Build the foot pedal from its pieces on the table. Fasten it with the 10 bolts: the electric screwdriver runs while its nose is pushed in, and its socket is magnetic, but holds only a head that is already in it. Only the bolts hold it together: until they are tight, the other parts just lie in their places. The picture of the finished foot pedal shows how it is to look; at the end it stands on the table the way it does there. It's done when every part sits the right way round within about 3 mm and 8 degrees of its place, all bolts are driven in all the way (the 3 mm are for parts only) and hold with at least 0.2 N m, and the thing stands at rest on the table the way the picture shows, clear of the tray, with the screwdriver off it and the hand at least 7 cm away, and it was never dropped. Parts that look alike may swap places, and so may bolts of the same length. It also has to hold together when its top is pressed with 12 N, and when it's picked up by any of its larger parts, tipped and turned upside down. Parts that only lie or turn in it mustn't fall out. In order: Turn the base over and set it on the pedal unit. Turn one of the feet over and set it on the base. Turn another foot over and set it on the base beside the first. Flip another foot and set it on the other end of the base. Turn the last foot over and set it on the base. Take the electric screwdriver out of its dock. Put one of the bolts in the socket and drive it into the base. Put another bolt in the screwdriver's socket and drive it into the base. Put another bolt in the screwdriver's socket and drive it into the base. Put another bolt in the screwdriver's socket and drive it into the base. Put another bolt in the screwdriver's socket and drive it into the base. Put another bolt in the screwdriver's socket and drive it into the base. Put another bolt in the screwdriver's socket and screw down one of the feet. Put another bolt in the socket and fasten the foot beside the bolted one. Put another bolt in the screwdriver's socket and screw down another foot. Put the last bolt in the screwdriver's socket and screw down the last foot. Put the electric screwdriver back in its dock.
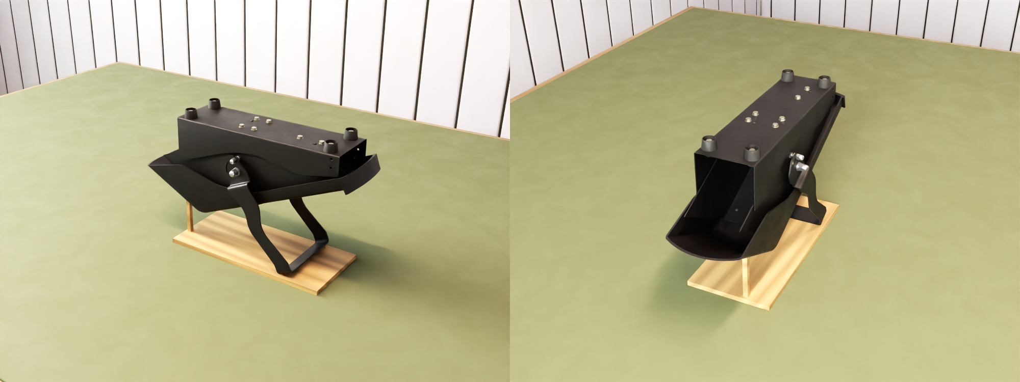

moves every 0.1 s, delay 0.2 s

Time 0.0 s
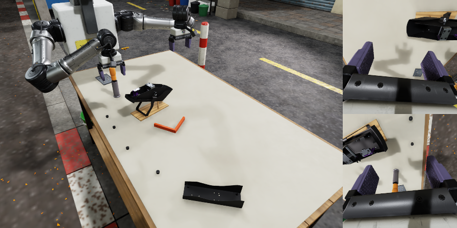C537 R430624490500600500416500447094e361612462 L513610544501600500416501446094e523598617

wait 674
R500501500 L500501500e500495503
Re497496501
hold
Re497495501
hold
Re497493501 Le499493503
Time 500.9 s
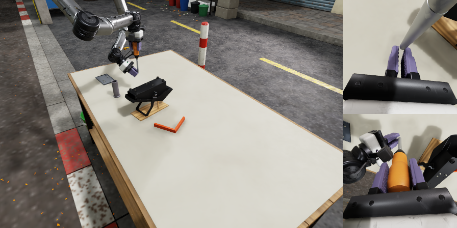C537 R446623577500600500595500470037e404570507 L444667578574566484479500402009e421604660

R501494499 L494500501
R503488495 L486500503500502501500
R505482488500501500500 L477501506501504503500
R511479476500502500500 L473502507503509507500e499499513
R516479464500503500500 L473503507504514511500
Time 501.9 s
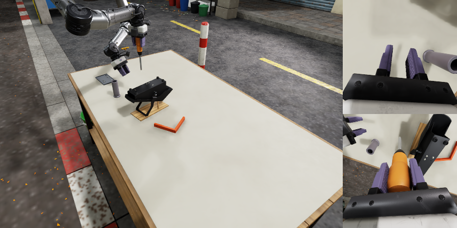C537 R456609555499600501593501464037e402560495 L424670584546584472447501415028e423603670

R520494451500505499500 L468506513515525515500e519495495
R520498453499504500500 L470506514516524513500
R520499456499504500500e498489491 L473507515517523511500
R516502464500503500500 L471507516518523510500
R512504472500502500500 L469506516519524509500
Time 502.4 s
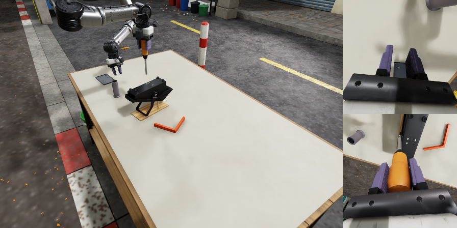C537 R467605530500600501590501456037e398553487 L407673592512598485415502447028e432600670

R509505481 L470505517521525507500
R507505486 L472505517521525505500
R504504491 L473504515521524503500e492503466
R502503495 L474504515522524502500
R501501498 L476504514521524500500
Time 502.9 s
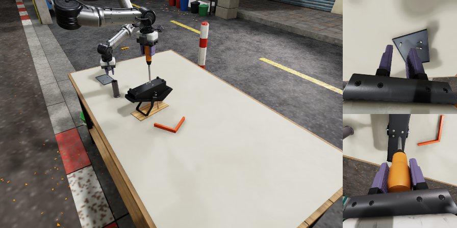C537 R472608517500600501589501454037e398551485 L390677602501597523400502495028e431601655

R500500499 L478505513519522498500
L483507510514517497500
L489511507510512498500
L495511505506506499500
L498508502
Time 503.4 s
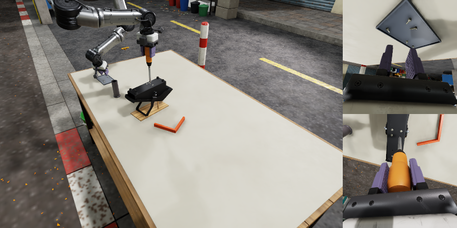C537 R472608517500600501589501454037e398551485 L380680609516586548405501530028e421603641

L500505500
hold
hold
hold
hold
hold
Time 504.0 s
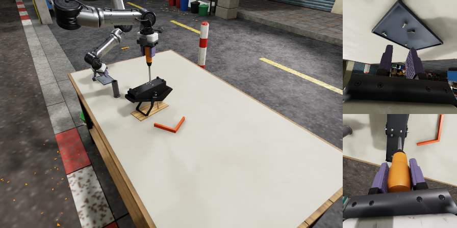C537 R472608517500600501589501454037e398551485 L380683609517585549405501532028e418604640

hold
hold
hold
hold
hold
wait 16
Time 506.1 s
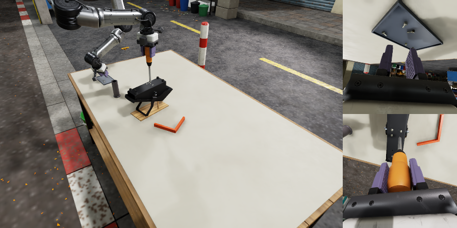C537 R472608517500600501589501454037e398551485 L380683609517585549405501532028e418604640

hold
hold
hold
hold
hold
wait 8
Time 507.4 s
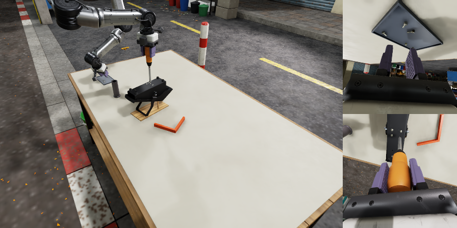C537 R472608517500600501589501454037e398551485 L380683609517585549405501532028e418604640

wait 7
L500500500500501500482
R500500499 L501503500500502500500
R500502499 L501506499500503500500
R500504498 L501509499500505500500
R500505499 L501512499500507500500
R500504499 L501515500500508500500
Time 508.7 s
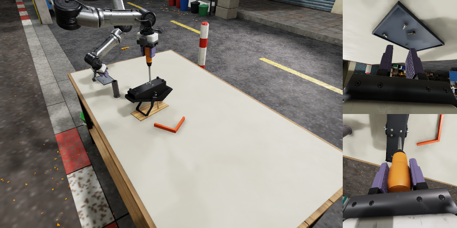C537 R472609517500600501589501454037e398551485 L380684609519585549406501534023e418604639

R500503499 L501514499500507500500
R500502499 L501512499500505500500
R500502500 L501509499499504500500
R501502500 L500507499
R501502500 L500505500500500500500
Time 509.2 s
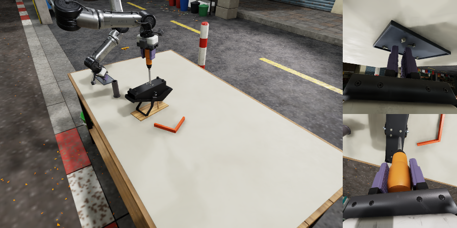C537 R472611516500600501589501454037e397552486 L381691609525585547411501545010e414604636

R500501500 L500503500
L501502500500500500490
hold
hold
hold
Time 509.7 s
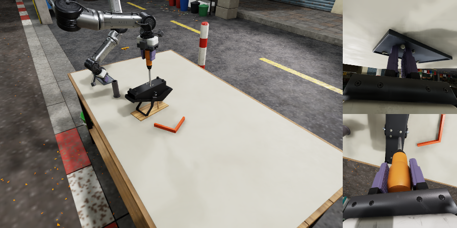C537 R472612516500600501589501454037e397553486 L381694609525585546412501547010e412604635

R501499500
hold
hold
hold
hold
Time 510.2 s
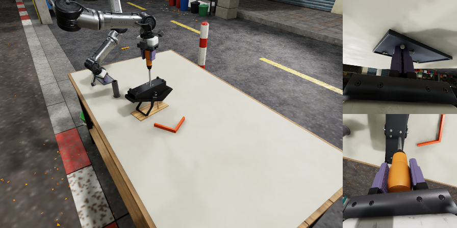C537 R472612516500600501589501454037e397553486 L381694609525585546412501547002e412604635

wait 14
L500498501
R500500500 L500495501
L500490500
R500501500 L501486500500499500500
R501502500 L505485498497495501500
R501503500 L510487496493491502500e524497513
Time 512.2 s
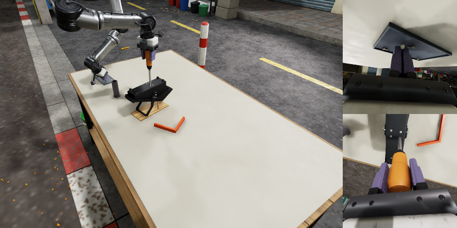C537 R472613516500600501589500454037e397553486 L380691609525585546412501547002e414604636

R501503500 L516491494488485504500
R500503500 L520495491483480505500
R500504500 L524497490481477504500
R499505500 L525497489480476503500
L525496488481477501500
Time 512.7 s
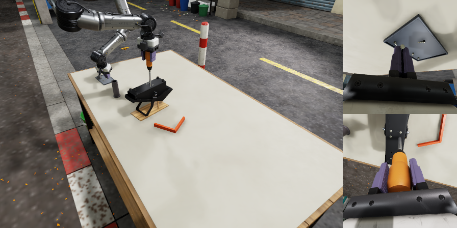C537 R472614516499600501589501454037e398554487 L388685606510594532403502522002e426602645

R499504500 L524496489481478500500
L524496490481479498500
R500504499 L525496491482479496500e506495526
L526496490482478495500
R499504500 L527495489481477494500
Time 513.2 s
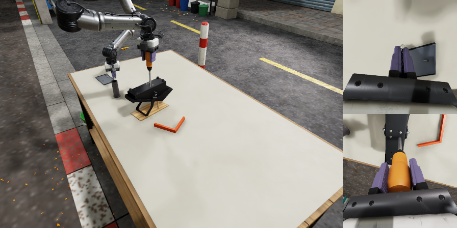C537 R472614516499600501589501454037e398554487 L402683599503600496403502476002e435599665

R499504500 L528495490482477491500
L528495490483476489500
R499504499 L528495490484477488500
L527494492485478488500e482505508
R499505500 L527494493487479487500
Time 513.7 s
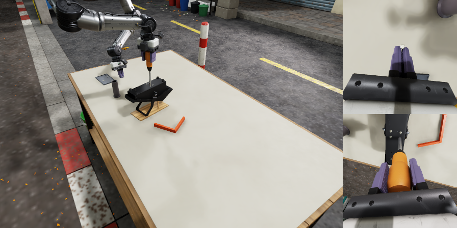C537 R472614516499600501589501454037e398554487 L416680592523593471420501440002e431599674

L527494492489479486500
L527493492490477484500
L528492493490476482500e480508484
L528493494491477482500
L528493495493479483500
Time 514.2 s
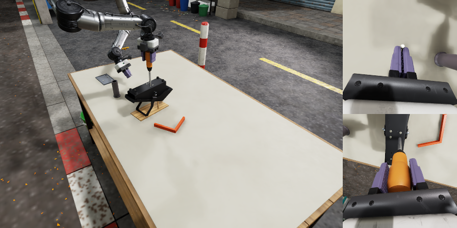C537 R472615516499600501589501454037e398554487 L431677588557576468451501413002e420603674

R499505500 L520495497496484487500
L510497498498490492500
L504499500499495496500
hold
hold
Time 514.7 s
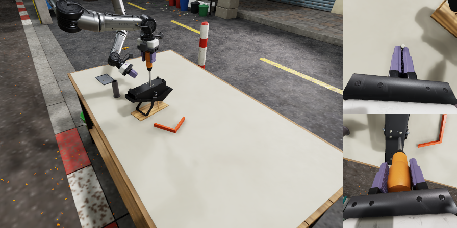C537 R472615516499600501589501454037e398554487 L442674585580557481477499403002e414605665

hold
R500505500
hold
hold
hold
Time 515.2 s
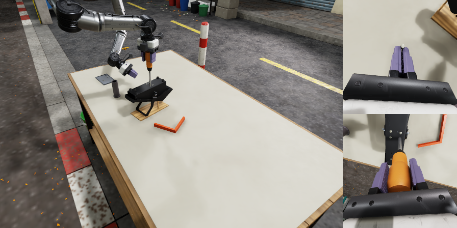C537 R472615516499600501589501454037e398554487 L442674586581556482478500402002e413606664

R499504500
hold
hold
R499505500
hold
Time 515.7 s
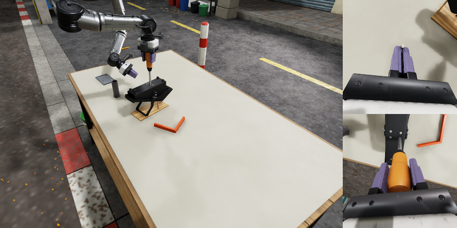C537 R472615516499600501589501454037e398554487 L442674586581556482478500402002e413606664

hold
R499504500
hold
hold
hold
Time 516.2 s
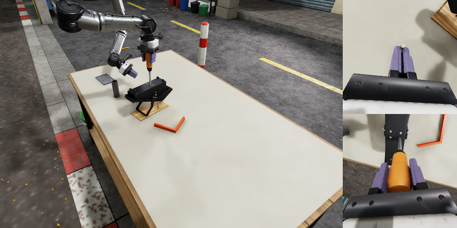C537 R472615516499600501589501454037e398554487 L442674586581556482478500402002e413606664

hold
hold
hold
hold
hold
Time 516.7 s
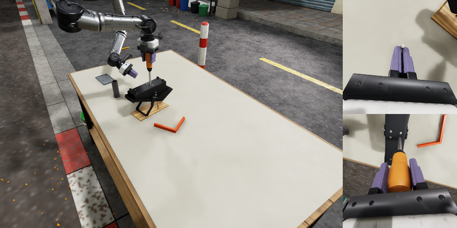C537 R472615516499600501589501455037e398554487 L442674586581556482478500402002e413606664

R499503500
R499501500
R500499500
R500499500
hold
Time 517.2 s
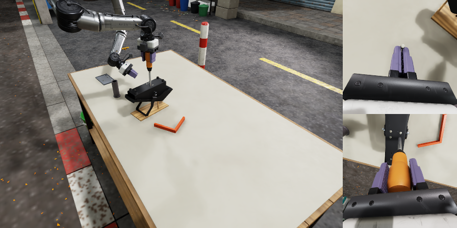C537 R472615516499600501589501454037e398554487 L442674586581556482478500402002e413606664

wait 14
R500499500
hold
R500497500
R500495500
R500490500
R500485501
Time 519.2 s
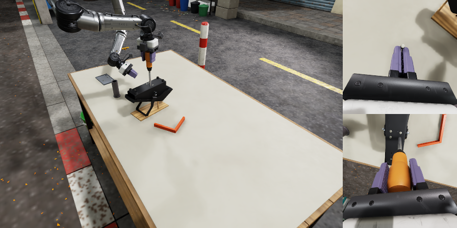C537 R472615516500600500589500454037e397554487 L442674586581556482478500402002e413606664

R497484508
R493486518
R489491529500499500500
R485496537e503503504
R483499542500498500500
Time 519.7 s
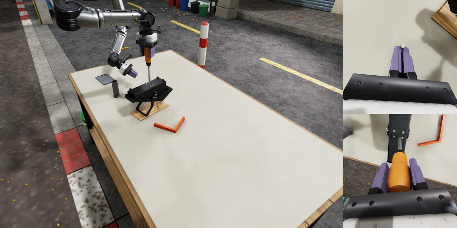C537 R470609520500600500589500454037e397552486 L442674586581556482478500402002e413606664

R482499543
R482501543501498500500
R482505543
R482510543500499501500
R483515542500498500500
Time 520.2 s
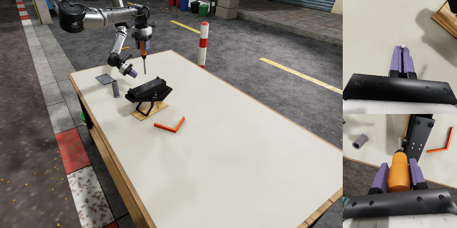C537 R462608541500600500590500457037e399556489 L442674586581556482478500402002e413606664

R482519541
R481522541500498500500
R482521539
R484518537501498500500
R489512527
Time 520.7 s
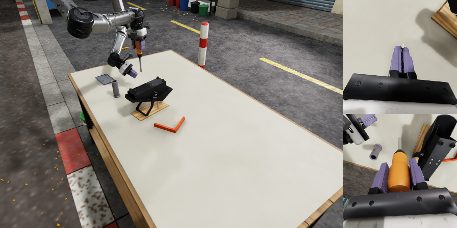C537 R452618566500600500592500460037e402567503 L442674586581556482478500402002e413606664

R494507516e504504510
R497503507
hold
hold
hold
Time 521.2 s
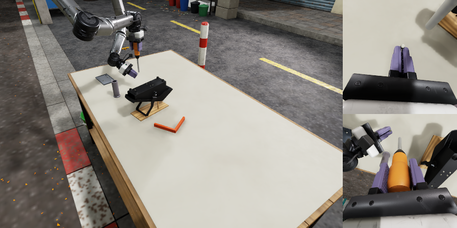C537 R447623577500600501592500461037e404570508 L442674586581556482478500402002e413606664

hold
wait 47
R500499500499501500500 L500500499
R500499500499503500500 L501500498500500501500
R500499501500507500500 L503501494501500503500
R500499501501512500500 L505501489501500504500
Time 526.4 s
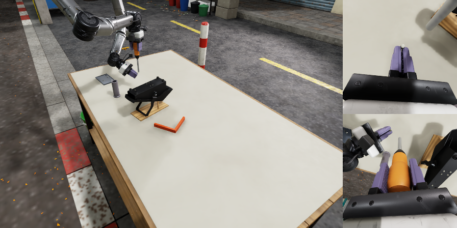C537 R447623577500600500592500460037e404570508 L442674585580557482478500402002e413606664

R500499500500516500500 L506500486501500505500
R500499500500519500500 L507501485501500506500
R500499501500517500500 L506501487501500506500
R500500501500511500500 L504501491501500504500
R500500501500506500500
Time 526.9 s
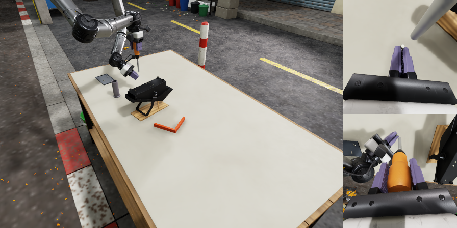C537 R447623577500600501578500437037e402573509 L445675579575564483478500402002e415606660

L501500498
hold
hold
hold
hold
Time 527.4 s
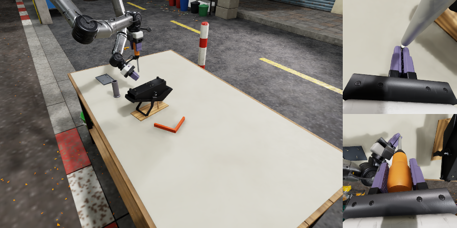C537 R447623577500600501573500431037e401574510 L445675577574566483478500402002e415606658

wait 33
L500499500
L500497501500501500500
L500494501500502500500
L500490501500503500500
L500488501500503500500e508497509
L500490501500503500500
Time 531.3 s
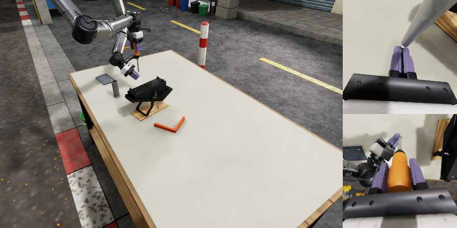C537 R447623577500600501573500431037e401574510 L445673578573566482476500403002e416606659

L501491500
L500495499500500500500
L500497500500498500500
L500499500500496500500
L500499500500494500500
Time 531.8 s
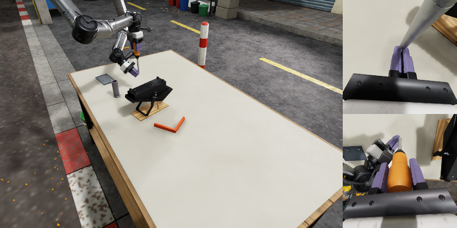C537 R447623577500600500573500431037e401574510 L445668578573566480474500403002e418605662

L500499499500494500500
L500499499500494500500
L500499500500495500500
L500499500500496500500
L501499500500500500500
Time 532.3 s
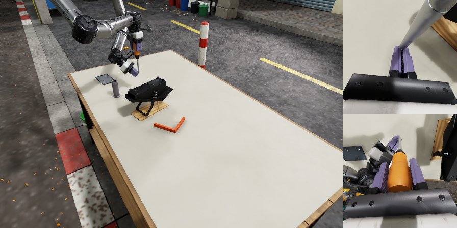C537 R447623577500600501573500431037e401574510 L445668578574566487483500401002e416605660

L500498499500503500500
L500498500500504500500
L500498500500503499500
L501499500500502499500
hold
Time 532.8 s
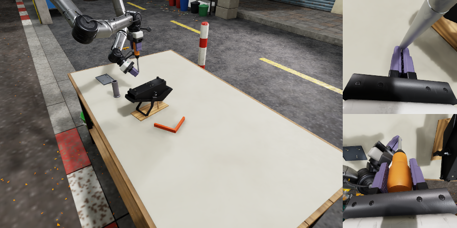C537 R447623577500600501573500431037e401574510 L445668578574566486481500402002e416605660

hold
R500500500
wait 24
L500499500500500500514
L500499500500500500508
hold
hold
hold
hold
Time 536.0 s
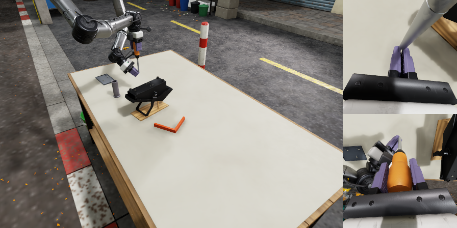C537 R447623577500600501573500431037e401574510 L445667578574566485480500402008e416605660

R500498500 L498501500500500500519
R500496500 L495501501
R501492497 L490500503
R502486493500499500500 L483500505500502501500
R504481484500498500500 L478502506501506503500
R506481472500496500500 L476504506503514507500e505498517
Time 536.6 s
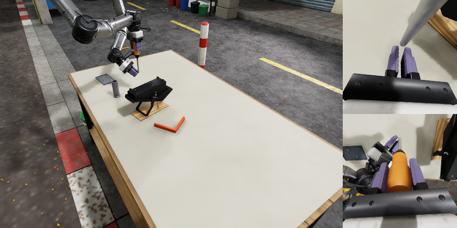C537 R447622577500600501573500431037e401574509 L443667578574566485480500402011e415605661

R507482462500495500500 L476505506504520510500
R507481458500495500500 L479505507505523512500
R506481458500495500500 L478505508506524513500
R507481457500495500500 L477505508508525512500e524491515
R507484455500494500500 L476505509509527511500
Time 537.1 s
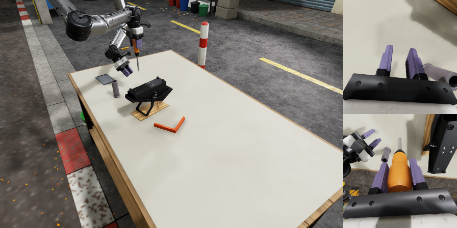C537 R450612561500600501577500437037e398566497 L431669582558576471455501411028e418604671

R508485452500494500500 L476505509510527511500
R508489450499493500500 L476505510512526510500
R509494450499493500500 L478504510512525509500
R508498452500494500500 L479504511512525507500e523493491
R507500457500495500500 L478504511513526506500
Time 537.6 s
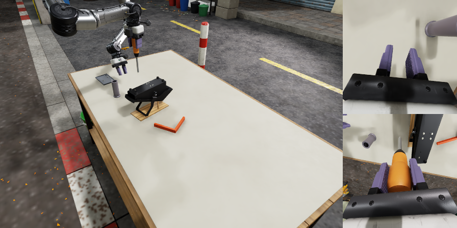C537 R453605537500600501584501446037e391557484 L418672587526591466419502442028e430600675

R506503464499496500500 L478504511514526505500
R504505474 L479504511515526504500
R503506481500499499500 L480504513515525502500
R503506485 L480504512515526501500
R502505489 L480504512515526499500
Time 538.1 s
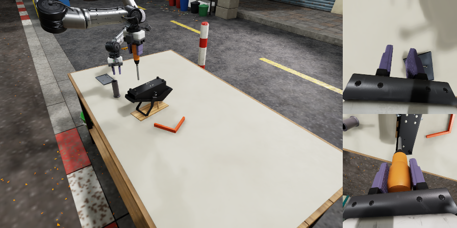C537 R456606516499600500588501453037e385552477 L406674594504598483401502486028e439597669

R502503494 L482504512514525498500e502501473
R501502497 L481504513514525497500
L482503512514526495500
L481503511514526493500
L481503511513526492500
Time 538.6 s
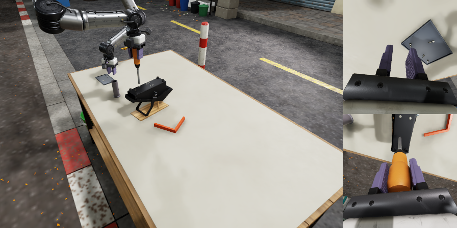C537 R457608511500600501589500454037e383552477 L396676601505600508406502533028e440598656

L482503512512526491500
L483503512511525491500
L484503510510524490500
L484503509509524489500e477504477
L486505507506521490500
